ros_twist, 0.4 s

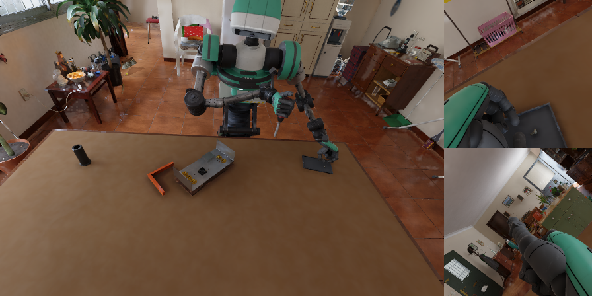R 479 163 1130, 56 83 9, 82 -56 12, 0, tips 65 95 80, 22 35 67, 5 32 58, -11 29 52, -27 34 66. L 435 422 785, 25 -1 -97, -8 -100 -1, 3, tips 17 -34 107, 18 -60 108, 6 -44 74, -10 -40 66, -21 -39 60. Base. Camera 1157 -175 1515, -74 5 -68, 1 100 7

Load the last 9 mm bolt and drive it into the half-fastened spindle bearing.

right_twist: {linear: {x: 0.000, y: 0.000, z: 0.000}, angular: {x: 0.00, y: 0.00, z: 0.00}}
right_gripper: {position: 0.000}
right_thumb: {thumb_x: 0.000, thumb_y: 0.000, thumb_z: 0.000}
right_index: {index_x: 0.000, index_y: 0.000, index_z: 0.000}
right_middle: {middle_x: 0.000, middle_y: 0.000, middle_z: 0.000}
right_ring: {ring_x: 0.000, ring_y: 0.000, ring_z: 0.000}
right_little: {little_x: 0.000, little_y: 0.000, little_z: 0.000}
left_twist: {linear: {x: 0.002, y: 0.000, z: -0.009}, angular: {x: -0.01, y: -0.01, z: 0.00}}
left_gripper: {position: 0.003}
left_thumb: {thumb_x: 0.000, thumb_y: 0.000, thumb_z: 0.000}
left_index: {index_x: 0.000, index_y: 0.000, index_z: 0.000}
left_middle: {middle_x: 0.000, middle_y: 0.000, middle_z: 0.000}
left_ring: {ring_x: 0.000, ring_y: 0.000, ring_z: 0.000}
left_little: {little_x: 0.000, little_y: 0.000, little_z: 0.000}
cmd_vel: {linear: {x: 0.000, y: 0.000}, angular: {z: 0.000}}
